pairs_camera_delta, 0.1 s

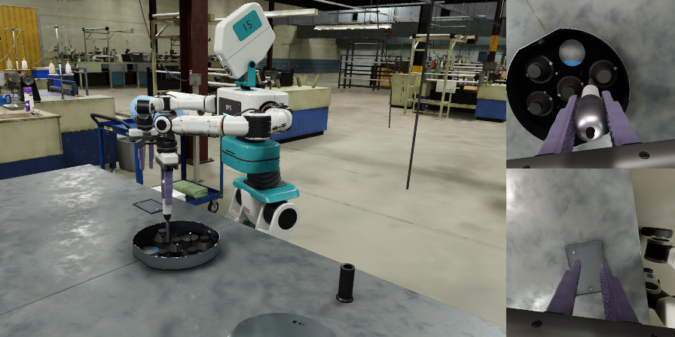R -467 -10 1789, -3 96 26, 89 -9 45, 30. L -294 104 1393, -4 97 25, -42 -25 87, 36. Base. Camera 1409, 3 -96 -27

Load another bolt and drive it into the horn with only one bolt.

R: position x=+0 y=+0 z=+0 | L: position x=-1 y=+1 z=-2 rotation rx=+0.9 ry=+0.1 rz=-0.4 grip=-35 | base forward=+0 left=+0 turn_left=+0.0
